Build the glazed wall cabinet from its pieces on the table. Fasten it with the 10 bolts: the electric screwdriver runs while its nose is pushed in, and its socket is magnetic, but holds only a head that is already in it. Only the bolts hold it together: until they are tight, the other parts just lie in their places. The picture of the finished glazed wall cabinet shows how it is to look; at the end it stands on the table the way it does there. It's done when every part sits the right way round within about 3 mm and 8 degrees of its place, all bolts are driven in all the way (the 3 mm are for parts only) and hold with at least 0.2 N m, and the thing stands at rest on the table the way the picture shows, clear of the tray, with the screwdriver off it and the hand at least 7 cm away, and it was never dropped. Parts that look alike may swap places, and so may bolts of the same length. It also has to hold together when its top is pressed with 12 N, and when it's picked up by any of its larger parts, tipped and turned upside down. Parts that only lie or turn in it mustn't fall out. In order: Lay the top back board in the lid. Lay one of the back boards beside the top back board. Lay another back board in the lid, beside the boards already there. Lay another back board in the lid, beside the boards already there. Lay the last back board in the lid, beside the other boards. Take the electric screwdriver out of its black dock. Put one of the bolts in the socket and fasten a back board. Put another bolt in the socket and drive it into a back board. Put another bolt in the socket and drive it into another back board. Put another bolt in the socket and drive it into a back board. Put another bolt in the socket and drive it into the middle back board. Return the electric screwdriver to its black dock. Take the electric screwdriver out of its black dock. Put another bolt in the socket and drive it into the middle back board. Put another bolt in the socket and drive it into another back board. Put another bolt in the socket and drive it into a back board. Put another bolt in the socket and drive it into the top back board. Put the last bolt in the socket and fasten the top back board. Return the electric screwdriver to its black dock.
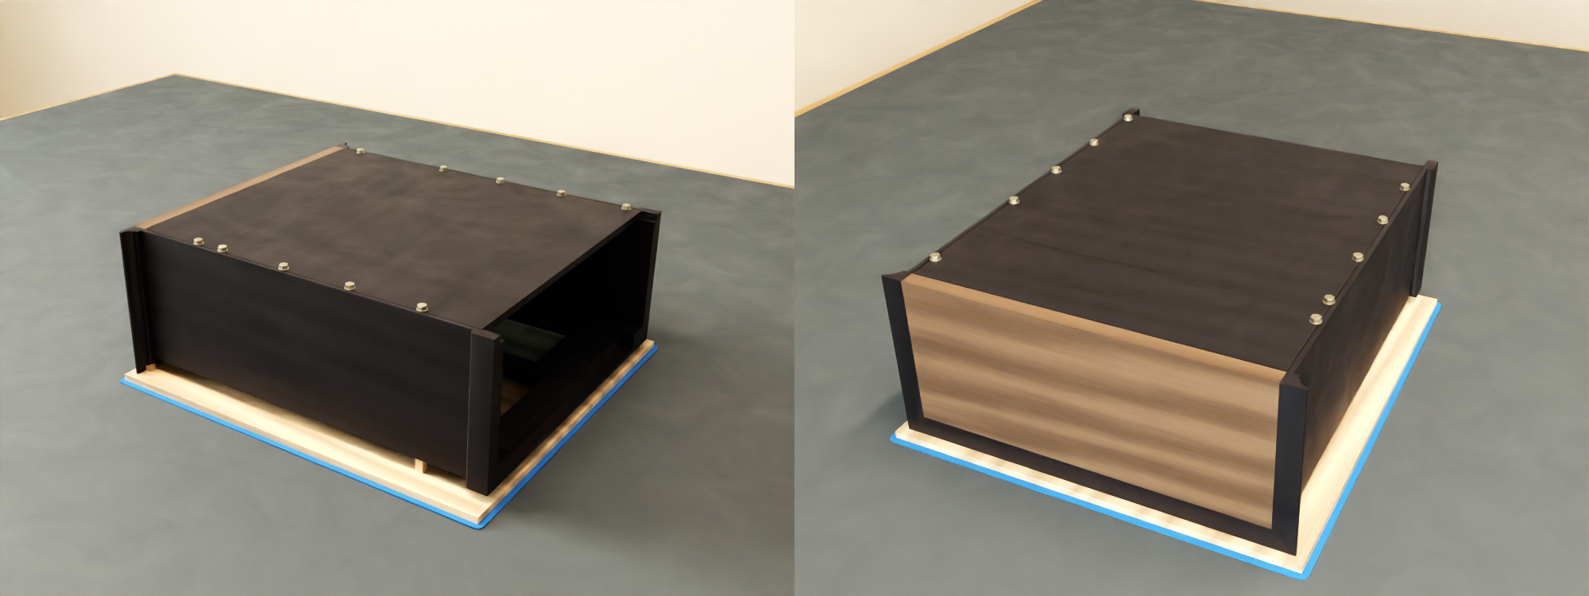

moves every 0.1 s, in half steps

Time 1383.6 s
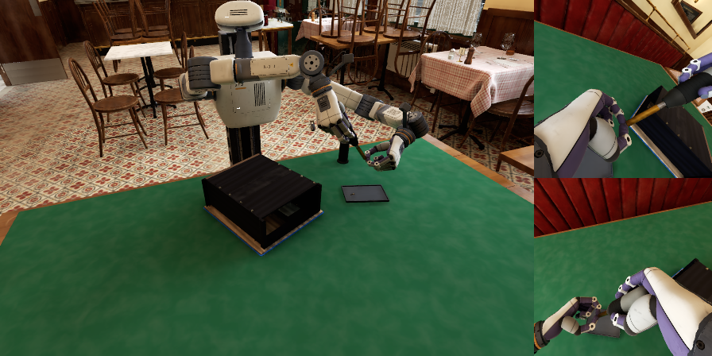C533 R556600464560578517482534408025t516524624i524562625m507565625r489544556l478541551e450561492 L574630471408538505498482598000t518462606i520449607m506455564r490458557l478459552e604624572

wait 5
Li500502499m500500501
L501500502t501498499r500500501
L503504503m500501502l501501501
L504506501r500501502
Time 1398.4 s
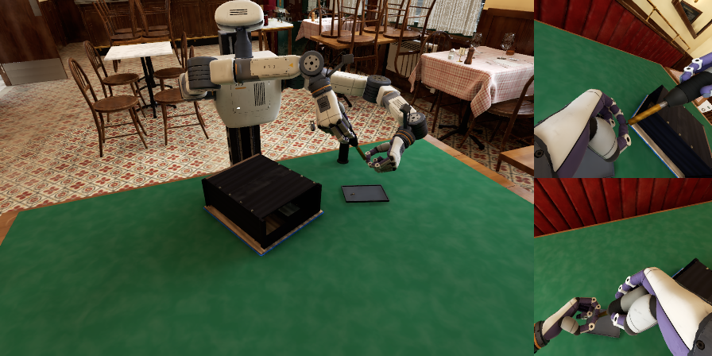C533 R556600464560578517482534408025t515524624i524562626m506566625r489544556l478541551e450561492 L574631471408538505498483598000t518462606i519448608m506456569r490459561l479460555e610605574

Lt500504500i499496500
L499500502t500508501i499491500m500500501r500500501l500500501
Lt500504500m500500502r500500502l500500502
Lm500500502
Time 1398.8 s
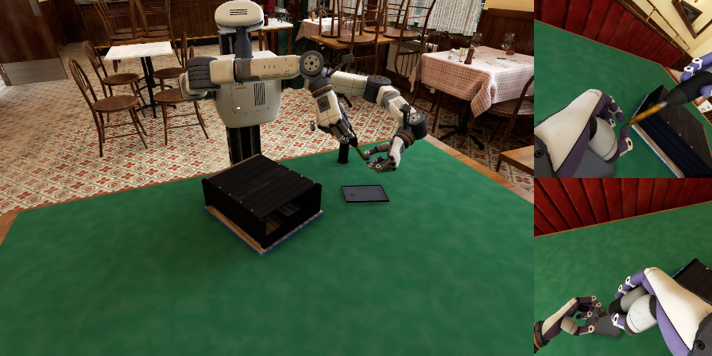C533 R556600464560578517482534408025t515524624i524562626m506566625r489544556l478541551e450561492 L574631471408538505498483598003t517467607i518442608m506456570r490459562l479460556e610605574

Lm500500502r500500502l500500502
R498496499 L502504501m500500502r500500502
R494490498 L507516504499504498500m500500502
R489484496 L509524505498512493500m500500502r500501502l500501502e492520485
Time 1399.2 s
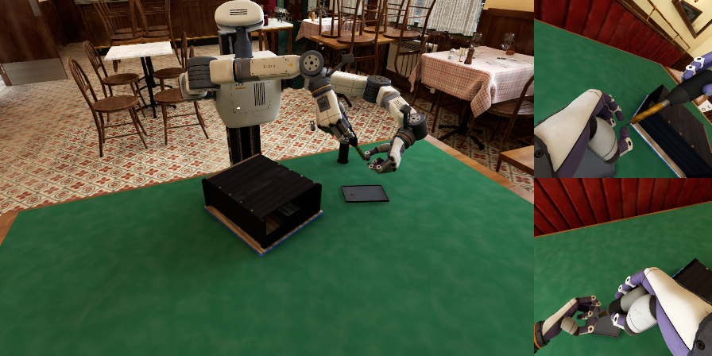C533 R556600464560578517482534408025t515524624i524562626m506566625r489544556l478541551e449561492 L575633471408538506499483598004t518467606i518439608m507457573r490459565l479460558e610605574

R482484497499498502500 L506520502495522488500
R476486497 L498514499492530485500
R468492496499496504500 L492508498490534484500
R457492495498496506500 L492506498490536484500
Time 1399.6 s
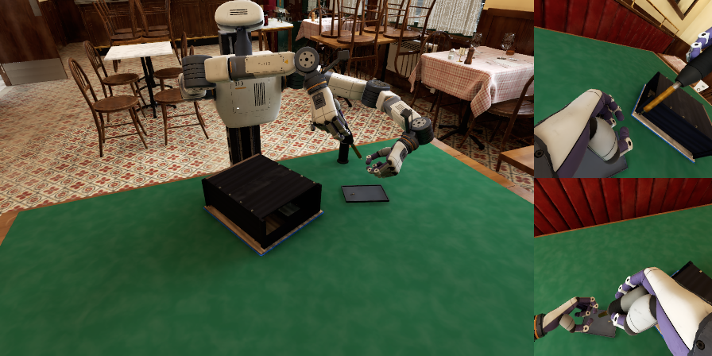C533 R553598463559579517482534407025t515524624i524562626m506566625r489544556l478541551e445560491 L576636472413545518513486598004t517467606i518439608m507457574r491460566l479461560e606608566

R451492496498496508500 L492508498490536484500
R445490494497496510500 L492508498488536484500
R443492495497494510500 L492510500488536484500
R440494496497494510500 L494510500488536486500
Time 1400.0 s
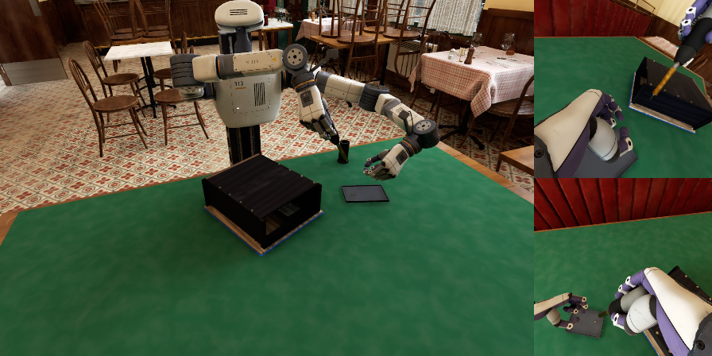C533 R541596462553583518484530406025t515524624i524562626m506566625r489544556l478541551e437558489 L575639472427558536538491592004t517467606i518439608m507457574r491460566l479461560e601607555

R438494498496494511500 L492510498487536488500
R436494497495494511500 L492510498487536488500
R439492496495494509500e451488502 L492510500487536488500
R440492496497494510500 L491510501487536488500e469484457
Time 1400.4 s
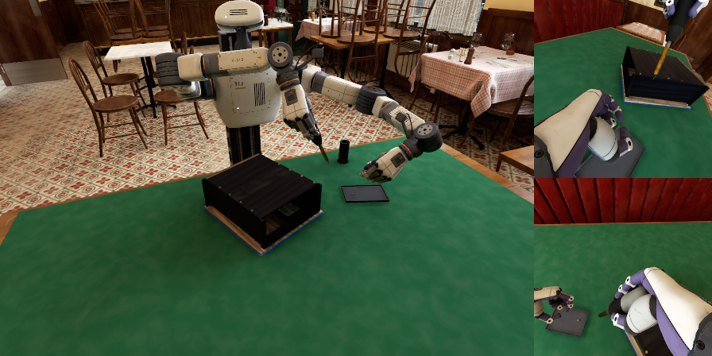C533 R528596461547587517486526405025t515524624i524562626m506566625r489544556l478541551e427557489 L574641472442567547559495580004t517467606i518439608m507457574r491460566l479461560e595606545

R440490496497494510500 L491510501486536490500
R440490496496494511500 L494506500486534492500
R441490495496494511500 L491508501486536492500
R441490495497494510500 L491508501484536491500
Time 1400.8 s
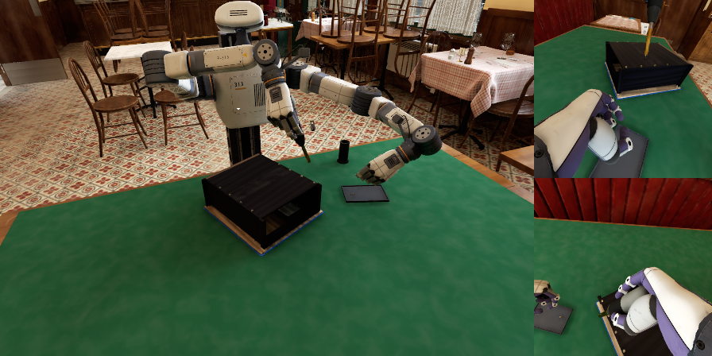C533 R516594460540590516488523403025t515524624i524562626m506566625r489544556l478541551e418556489 L573643472459575552577498564004t517467606i518439608m507457574r491460566l479461560e588604538

R441492495495494509500e454492507 L491510501484536491500
R441494495495494509500 L491510501485536493500
R443496495495494511500 L491508501485536493500
R440498496495494511500 L493510504485538495500
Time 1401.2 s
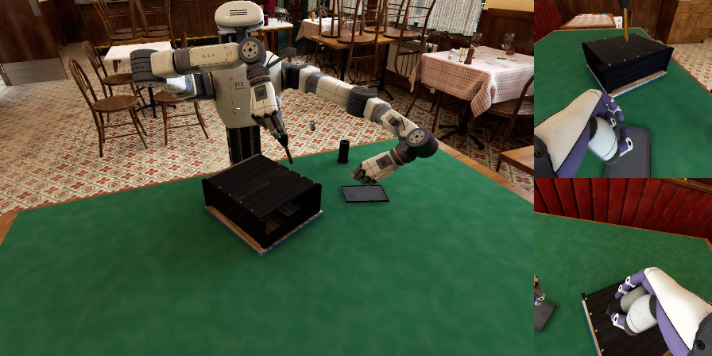C533 R504594459534593515491519402025t515524624i524562626m506566625r489544556l478541551e409555490 L572646473476582551590499543004t517467606i518439608m507457574r491460566l479461560e583603532

R439496496495494511500 L493510504485538495500
R440494496495494509500 L491512503487536496500
R441492495495494509500e454496513 L491510501486536498500
R440494496495494509500 L491512503486536498500
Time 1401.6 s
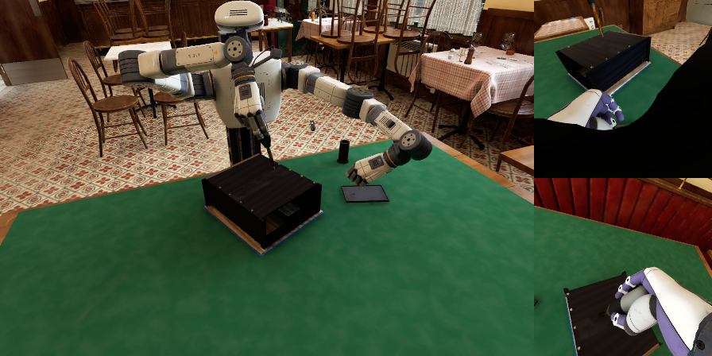C533 R494593458528595513493515401025t515524624i524562626m506566625r489544556l478541551e399555492 L571648473489587547598500522004t517467606i518439608m507457574r491460566l479461560e578602529

R439494496495494511500 L493512504485538500500
R440496498495494511500 L492512506485538500500e495494496
R442496497495494509500 L493510504485538500500
R442498497495494509500 L494510505487536500500
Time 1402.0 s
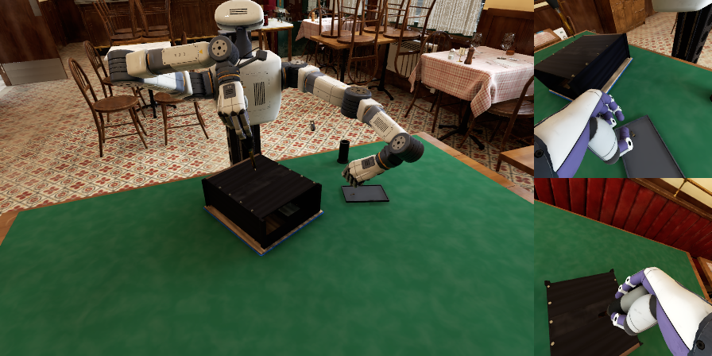C533 R480593457520597510497511401025t515524624i524562626m506566625r489544556l478541551e390556495 L570650473503592538600500492004t517467606i518439608m507457574r491460566l479461560e577601528

R442498497495496509500 L494512505487536502500
R440498496495496509500 L494512505487538502500
R440500498495494509500 L494510505488538505500
R440500498495494509500e457510525 L494510505490538505500
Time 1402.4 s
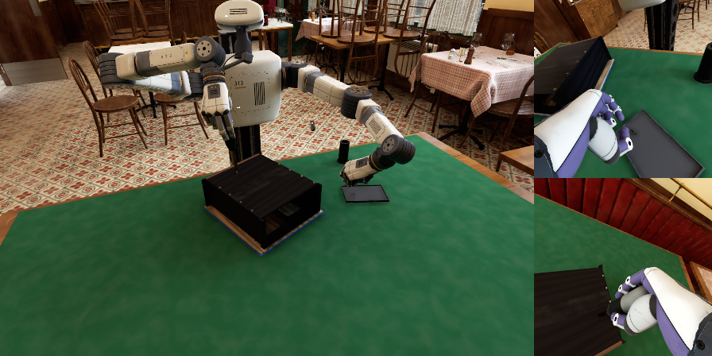C533 R468593456514599507500507400025t515524624i524562626m506566625r489544556l478541551e381558498 L569653474510595528594500467004t517467606i518439608m507457574r491460566l479461560e576601527

R442502497495494509500 L494512505490536505500e502498501
R449504497495494509500 L496512505490536505500
R455506497493496508500 L498510506490538505500
R463508497494496506500e471506514 L494512505490538505500
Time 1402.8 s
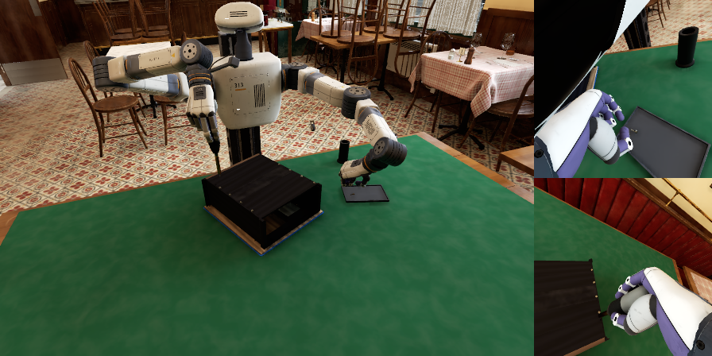C533 R457594455508600504503503400025t515524624i524562626m506566625r489544556l478541551e373562503 L568655474512598518583500444004t517467606i518439608m507457574r491460566l479461560e577601528

R475516499 L494516505491538508500
R487520500 L495522503494532506500
R496520499 L498534501497520503500
R501514498 L500534500
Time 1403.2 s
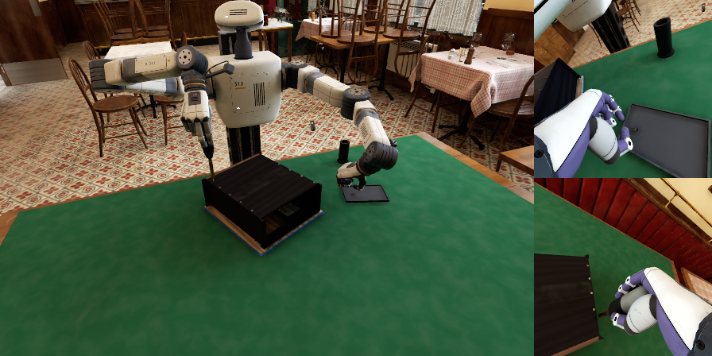C533 R453598455507600502505502400025t515524624i524562626m506566625r489544556l478541551e370563504 L567660475511599511569500427004t517467606i518439608m507457574r491460566l479461560e576602527

L502522501
hold
hold
R499498502
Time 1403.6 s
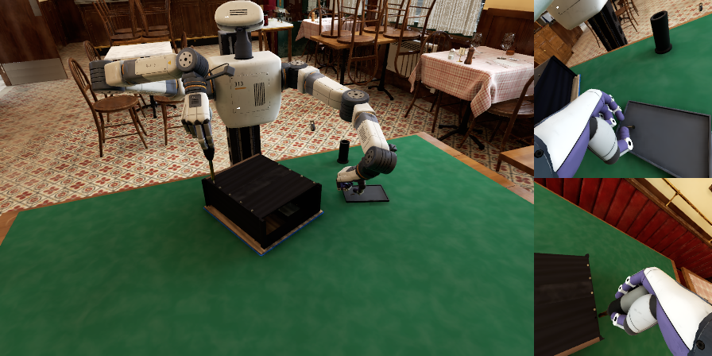C533 R453599455507600503505502400025t515524624i524562626m506566625r489544556l478541551e370564504 L567663475512599511568500427004t517467606i518439608m507457574r491460566l479461560e575604527

hold
hold
hold
hold
Rt501524492
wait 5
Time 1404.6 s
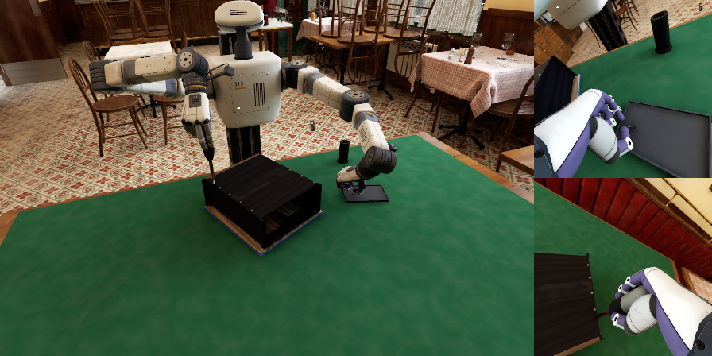C533 R453599455507600503505502400025t515524624i524562626m506566625r489544556l478541551e370564504 L567663475512599511568500427004t517467606i518439608m507457574r491460566l479461560e575604527

hold
hold
hold
hold
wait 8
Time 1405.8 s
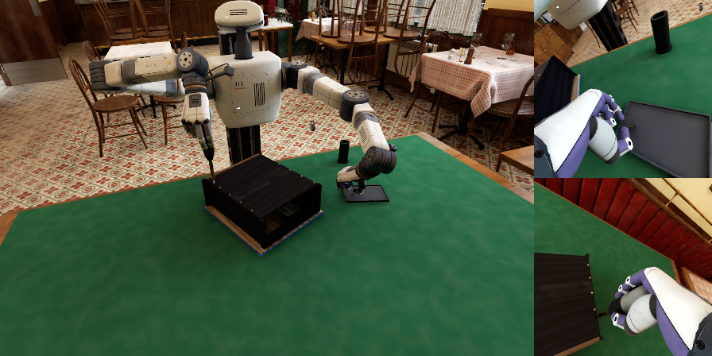C533 R453599455507600503505502400025t515524624i524562626m506566625r489544556l478541551e370564504 L567663475512599511568500427004t518467606i518439608m507457574r491460566l479461560e575604527

hold
hold
hold
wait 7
Rt500524492
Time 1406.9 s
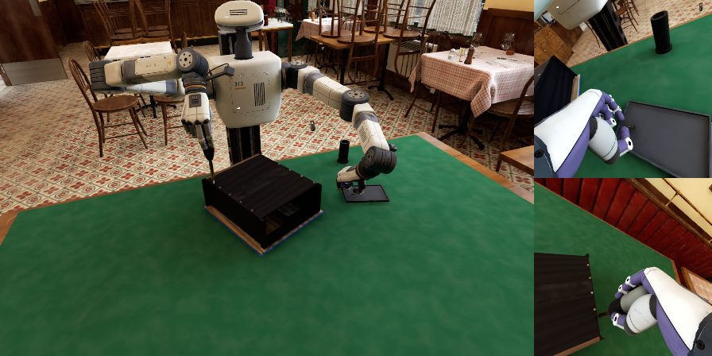C533 R453599455507600503505502400025t515524624i524562626m506566625r489544556l478541551e370564504 L567663475512599511568500427004t517467606i518439608m507457574r491460566l479461560e575604527

R501498502
R503502503
R506504506
R506506506t501524493
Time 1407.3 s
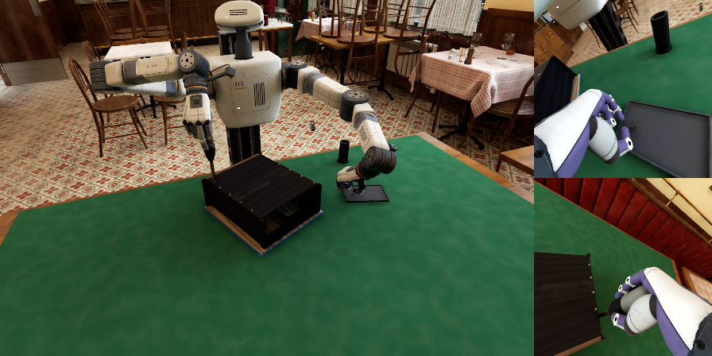C533 R454600455506600503505502400025t515524624i524562626m506566625r489544556l478541551e370564503 L567663475512599511568500427004t517467606i518439608m507457574r491460566l479461560e575604527

R505506506
R501506502
R500506500
R500504500
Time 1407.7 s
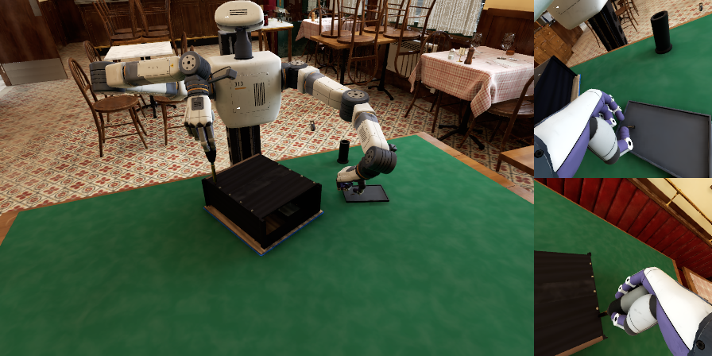C533 R454602456506600503505502400025t515524624i524562626m506566625r489544556l478541551e370564503 L567663475512599511568500427004t517467606i518439608m507457574r491460566l479461560e575604527

R500502500
R500502500
R500504500
R500506500
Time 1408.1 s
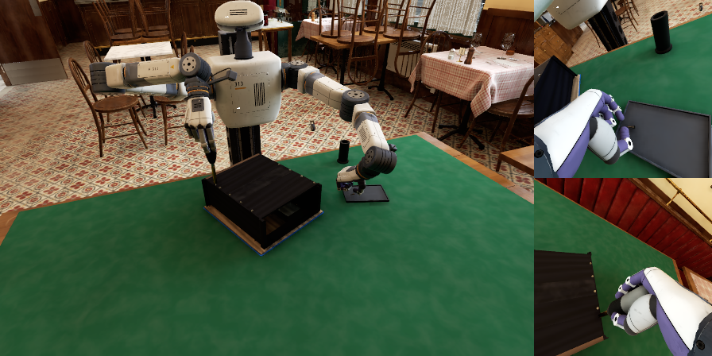C533 R455603456507600503505502400025t515524624i524562626m506566625r489544556l478541551e370565503 L567663475512599511568500427004t517467606i518439608m507457574r491460566l479461560e575604527

R500506500
R500506500
R501506502
R500498500
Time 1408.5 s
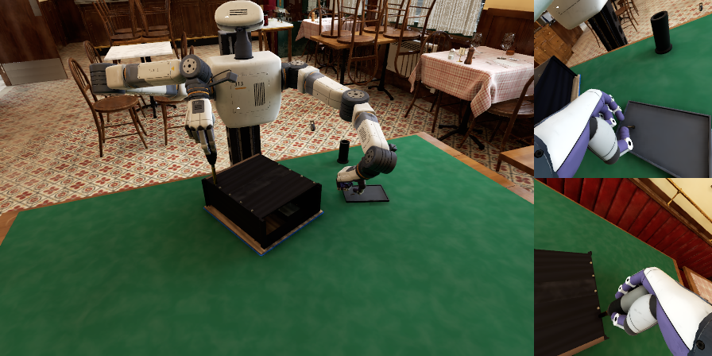C533 R455604456507600502505502400025t515524624i524562625m506566625r489544556l478541551e370565503 L567663475512599511568500427004t517467606i518439608m507457574r491460566l479461560e575604527

hold
hold
hold
R499498502
hold
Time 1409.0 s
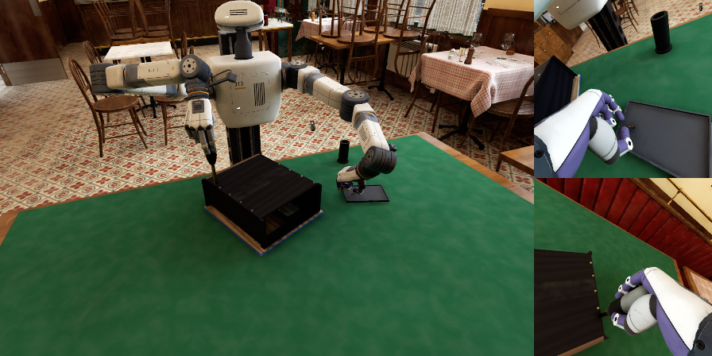C533 R455604456507600503505502400025t515524624i524562625m506566625r489544556l478541551e370565503 L567663475512599511568500427004t517467606i518439608m507457574r491460566l479461560e575604527

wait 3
Rt501527491i499491497m499485494
R500502500t502530489i498489496m499483493
R500506500
R500510500
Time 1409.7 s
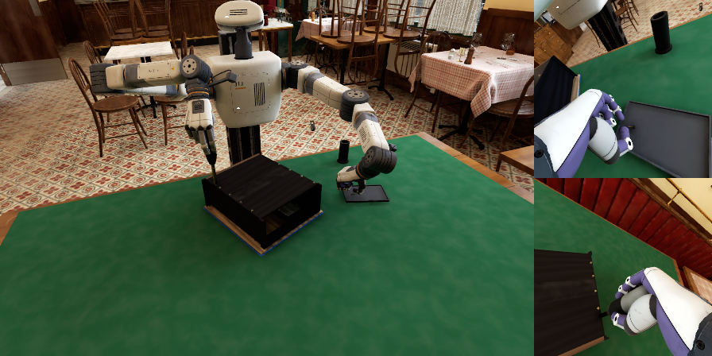C533 R455604456507600502505502400024t515524624i523561625m505565625r489544556l478541551e370566503 L567663475512599511568500427004t517467606i518439608m507457574r491460566l479461560e575604527

R500510500
hold
R500508500
R500510500
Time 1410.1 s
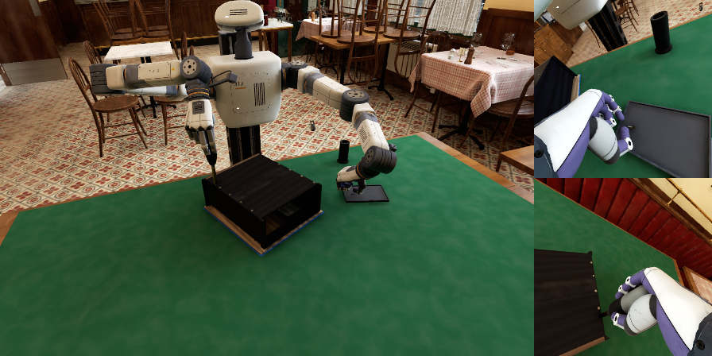C533 R455604456507600502505502400024t515524624i523561625m505565625r489544556l478541551e370566503 L567663475512599511568500427004t517467606i518439608m507457574r491460566l479461560e575604527

R498510499499502502500
Rt501530489
hold
R500510500
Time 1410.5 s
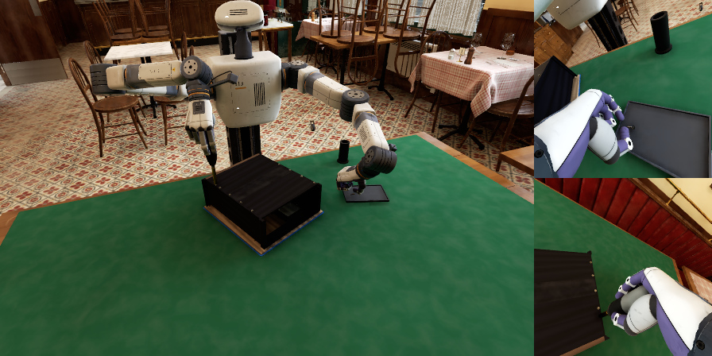C533 R455605456506600502504501400024t515524624i523561625m505565625r489544556l478541551e370566503 L567663475512599511568500427004t517467606i518439608m507457574r491460566l479461560e575604527

hold
R499510498502502501500
hold
hold
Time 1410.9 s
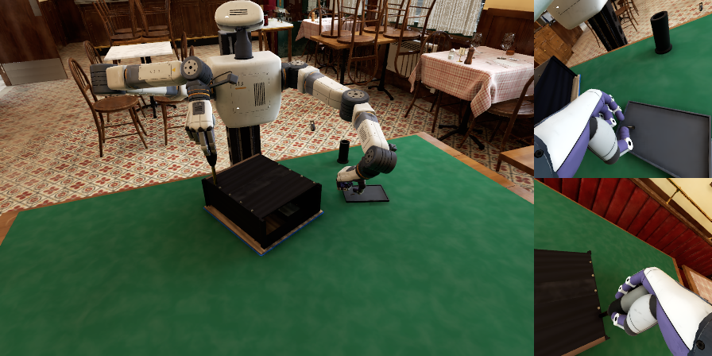C533 R455605456507600502503502400024t515524624i523561625m505565625r489544556l478541551e370566502 L567663475512599511568500427004t517467606i518439608m507457574r491460566l479461560e575604527

R500510500
hold
hold
hold
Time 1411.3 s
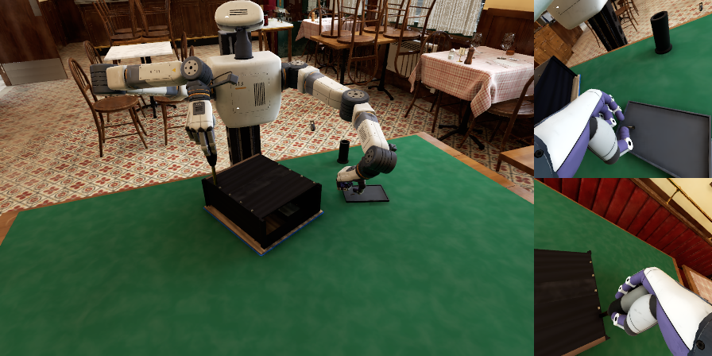C533 R455605456507600502503502400024t515524624i523561625m505565625r489544556l478541551e370566502 L567663475512599511568500427004t517467606i518439608m507457574r491460566l479461560e575604527

R499510502
R498510501
hold
R498510499500502500500
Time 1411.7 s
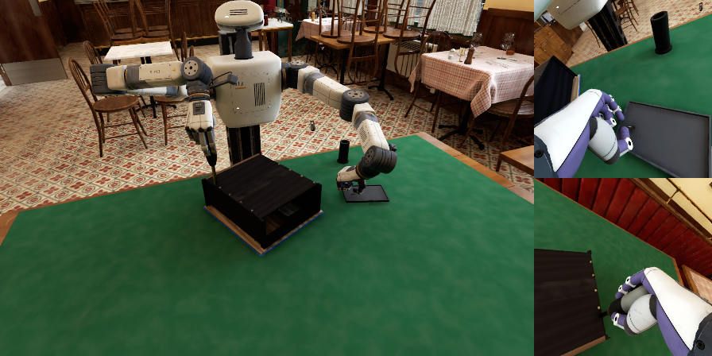C533 R455605456507600502503502400024t515524624i523561625m505565625r489544556l478541551e370566502 L567663475512599511568500427004t517467606i518439608m507457574r491460566l479461560e575604527

R498510499
hold
R499510498
hold
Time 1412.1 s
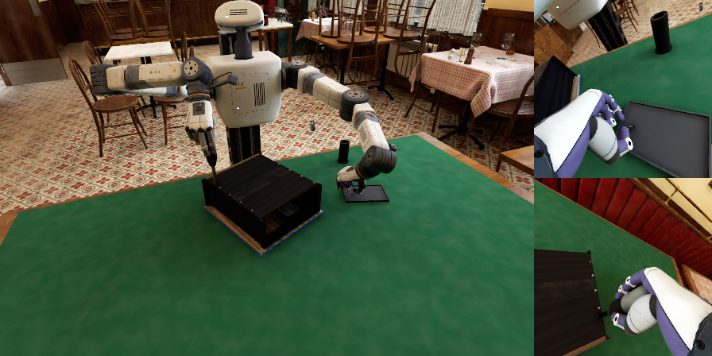C533 R455605456507600501502501400024t515524624i523561625m505565625r489544556l478541551e370566502 L567663475512599511568500427004t517467606i518439608m507457574r491460566l479461560e575604527

R499510498
hold
R498510499502502501500
hold
